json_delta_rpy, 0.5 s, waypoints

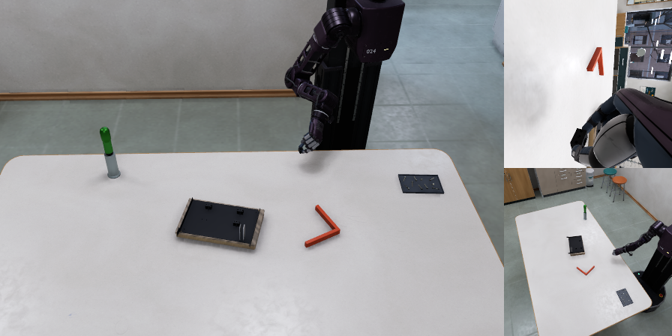R 325 -349 82, 0 -71 -70, 100 -1 0, 9, tips 12 25 104, 13 55 105, 6 37 56, -8 35 50, -18 34 45. Base. Camera 1755 -913 1328, -73 19 -66, 24 97 1

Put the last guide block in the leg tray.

{"arm": {"position": {"x": 0.3, "y": -1.5, "z": -0.9}, "rotation": {"roll": 0.7, "pitch": 0.1, "yaw": 0.0}, "grip": 0.00, "thumb": {"thumb_x": 0.5, "thumb_y": 3.9, "thumb_z": -1.0}, "index": {"index_x": -0.1, "index_y": -3.1, "index_z": -0.9}, "middle": {"middle_x": -0.1, "middle_y": 0.0, "middle_z": 0.1}, "ring": {"ring_x": -0.1, "ring_y": 0.2, "ring_z": -0.2}, "little": {"little_x": 0.3, "little_y": 0.0, "little_z": 0.0}}, "base": {"forward": 10.9, "left": -57.6, "turn_left": 0.0}}
